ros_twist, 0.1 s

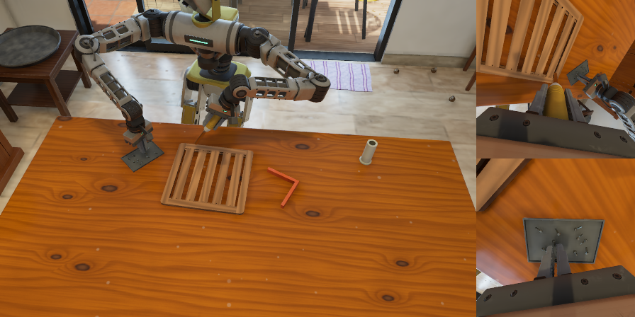R 438 -134 29, 0 0 -100, 97 -25 0, 7. L 387 149 210, 14 -48 -86, 31 -81 50, 31. Base. Camera 1267 555 1171, -61 -21 -77, -32 95 0

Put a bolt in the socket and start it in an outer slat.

right_twist: {linear: {x: 0.003, y: -0.001, z: -0.031}, angular: {x: 0.00, y: 0.00, z: -0.07}}
right_gripper: {position: 0.008}
left_twist: {linear: {x: 0.000, y: 0.000, z: 0.000}, angular: {x: 0.00, y: 0.00, z: 0.00}}
left_gripper: {position: 0.021}
cmd_vel: {linear: {x: 0.000, y: 0.000}, angular: {z: 0.00}}
